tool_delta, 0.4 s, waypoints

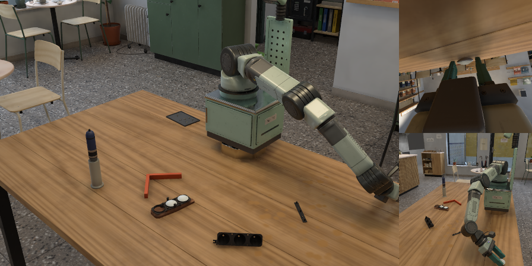R 660 861 1231, 63 61 48, -60 -1 80, 45. Camera 883, -1 45 89, 100 1 0

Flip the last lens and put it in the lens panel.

R501500502500500500497
